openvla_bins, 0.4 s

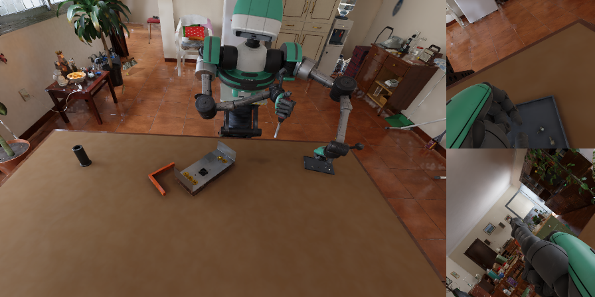R 294 -151 766, 66 48 -58, -74 30 -60, 0, tips 66 94 80, 21 36 68, 5 32 57, -11 29 53, -28 35 67. L 521 77 1039, 18 75 63, 2 64 -77, 2, tips 17 -35 106, 18 -60 108, 6 -43 74, -10 -40 66, -21 -39 59. Base. Camera 1515, 7 -73 -68

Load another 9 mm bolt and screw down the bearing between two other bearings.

130 127 129 127 127 127 0 128 128 128 128 128 128 128 128 128 128 128 128 128 128 128 131 130 131 129 125 125 4 128 128 128 128 128 128 128 128 128 128 128 128 128 128 128 128 128 128
